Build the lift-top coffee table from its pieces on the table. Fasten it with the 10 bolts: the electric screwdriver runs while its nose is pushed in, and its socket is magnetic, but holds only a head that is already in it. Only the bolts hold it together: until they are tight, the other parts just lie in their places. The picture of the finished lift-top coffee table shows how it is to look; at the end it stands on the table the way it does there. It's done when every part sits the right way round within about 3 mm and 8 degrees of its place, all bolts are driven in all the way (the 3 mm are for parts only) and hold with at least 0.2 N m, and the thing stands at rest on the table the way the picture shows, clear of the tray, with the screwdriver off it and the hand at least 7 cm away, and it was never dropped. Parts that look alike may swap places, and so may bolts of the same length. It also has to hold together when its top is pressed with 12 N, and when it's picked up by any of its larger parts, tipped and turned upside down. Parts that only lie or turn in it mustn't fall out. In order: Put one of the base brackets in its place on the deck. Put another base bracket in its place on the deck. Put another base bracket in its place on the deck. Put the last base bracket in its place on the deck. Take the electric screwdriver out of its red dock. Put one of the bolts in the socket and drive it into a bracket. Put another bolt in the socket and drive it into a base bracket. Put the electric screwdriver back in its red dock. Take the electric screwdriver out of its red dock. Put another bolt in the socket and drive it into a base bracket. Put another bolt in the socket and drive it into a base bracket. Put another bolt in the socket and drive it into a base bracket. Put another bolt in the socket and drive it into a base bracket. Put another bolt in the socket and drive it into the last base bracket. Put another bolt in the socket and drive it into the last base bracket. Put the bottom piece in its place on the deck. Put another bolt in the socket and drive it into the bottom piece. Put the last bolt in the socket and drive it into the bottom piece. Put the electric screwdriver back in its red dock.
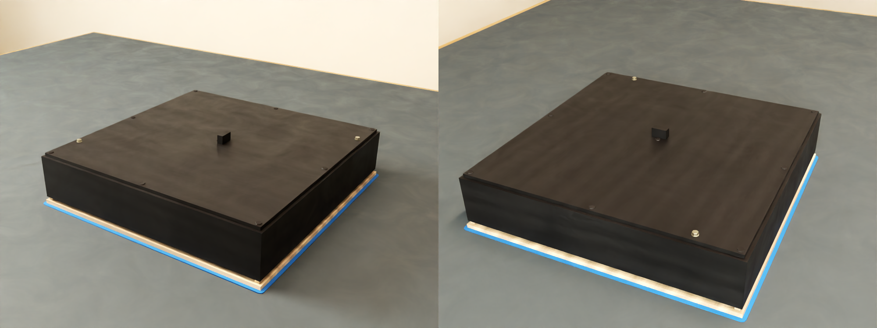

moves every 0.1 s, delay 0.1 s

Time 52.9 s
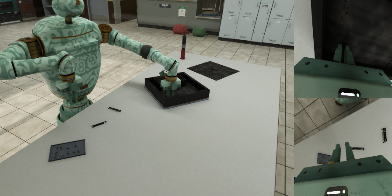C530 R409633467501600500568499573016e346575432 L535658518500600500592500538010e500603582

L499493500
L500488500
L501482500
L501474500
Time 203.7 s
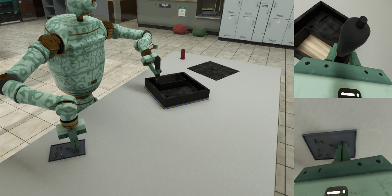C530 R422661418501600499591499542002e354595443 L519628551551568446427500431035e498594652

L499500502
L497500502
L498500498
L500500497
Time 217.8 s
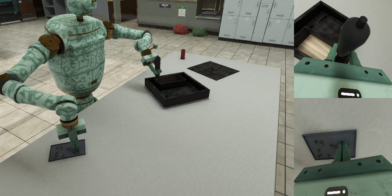C530 R422661418501600499591500542002e354595442 L519628551551568446427500431035e498594652

L499499503
L498499502
L498499498
L500499498
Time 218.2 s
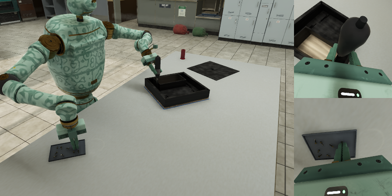C530 R422661418501600499591500542002e354595442 L519628551551567446427499431035e498594653

L502499501
L501499502
L498499501
L497500499
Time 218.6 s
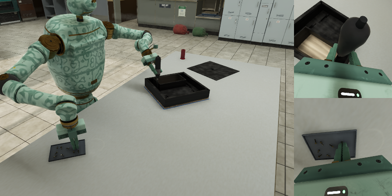C530 R422661418501600499591500542002e354595442 L519628551550568446427499431035e498594653

L500500497
L501500499
L501500503
L500500502
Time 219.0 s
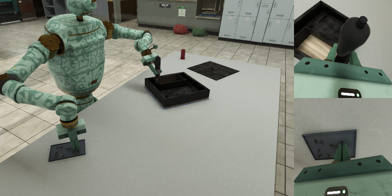C530 R422661418501600499591499542002e354595442 L519628550550568447427500431035e498594652

L497500498
L498500497
L503500498e501497500
L503500501
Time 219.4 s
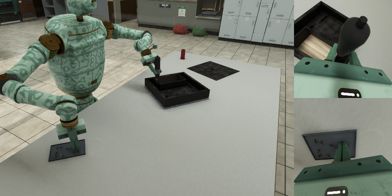C530 R422661418501600499591500542002e354595442 L519628551551567447428500431035e498595652

L499500503
L497500500
L499501496
L501501497
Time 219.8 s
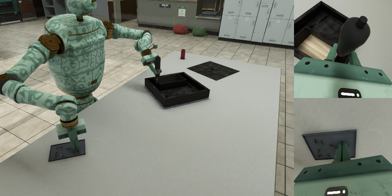C530 R422661418501600499591500542002e354595443 L519628551551567446428500431035e498594653

L503500501
L501500502
L497501501
L497501498
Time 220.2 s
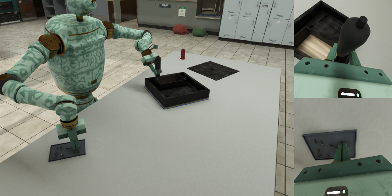C530 R422661418501600499591499542002e354595443 L519628551550568446427499431035e498594653

L502502496
L503501497
L501500500
L500500502
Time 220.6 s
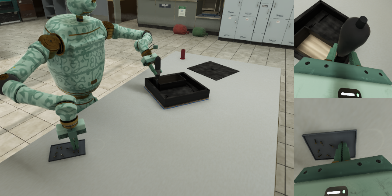C530 R422661418501600499591499542002e354595443 L519629550550568446427499431035e498594652

L500501502
hold
hold
hold
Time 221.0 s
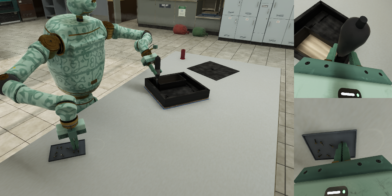C530 R422661418501600499591499542002e354595443 L519629551550567446427499431035e498594653

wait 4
L500500500
L500498500
L501498501
L501498502
L500498501
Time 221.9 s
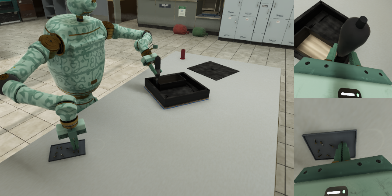C530 R422661418501600499591500542002e354595443 L519628551550568446427499431035e498594653

L498499499
L499499498
L502499500
L501499501
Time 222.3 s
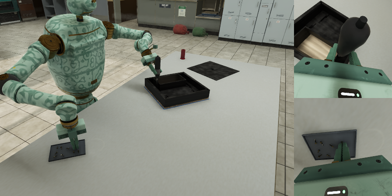C530 R422661418501600499591500542002e354595443 L519628551550568446427500431035e498594652

L499499502
L498499499
L499499497
L501499499
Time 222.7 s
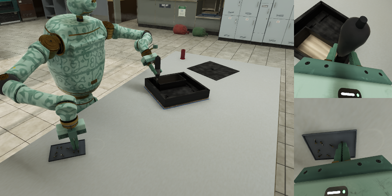C530 R422661418501600499591500542002e354595443 L519628551551568446427500431035e498594653

L502499502
L500499503
L496499500
L498499498
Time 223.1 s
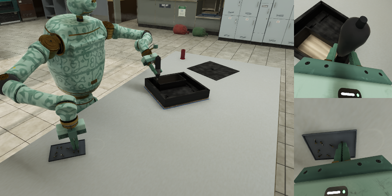C530 R422661418501600499591500542002e354595443 L519628551550568446427499431035e498594653

L502500498
L502500501
L499500504
L498500501
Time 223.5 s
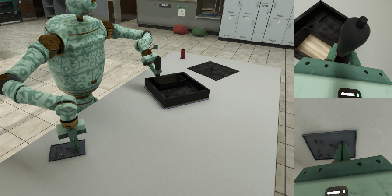C530 R422661418501600499591499542002e354595443 L519628551550568446427499431035e498594652

L498500497
L501500497
L504500501
L501500503
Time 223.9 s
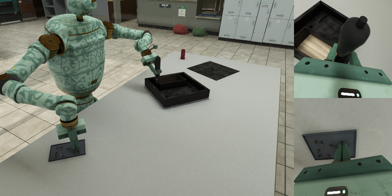C530 R422661418501600499591499542002e354595443 L519628550550568446427499431035e498594652

L497500503
L498501499
L502501496
L503500499
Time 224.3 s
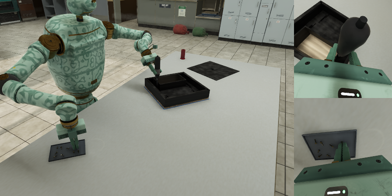C530 R422661418501600499591499542002e354595442 L519628551551567446427499431035e498595653

L501500504
L499500503
L496501498
L499501497
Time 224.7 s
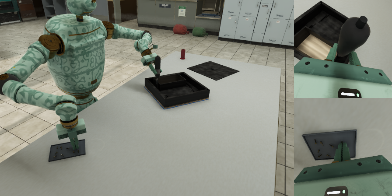C530 R422661418501600499591499542002e354595443 L519628551551567446427499431035e498595653

L505500498
L505500500
L500500502e500497502
hold
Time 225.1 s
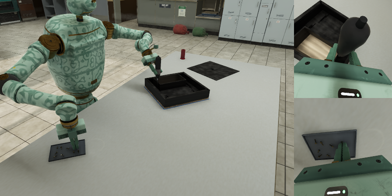C530 R422661418501600499591499542002e354595443 L520628550550568446427499431035e498594652

L500501501
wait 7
L500500500
L500499500
L500497500
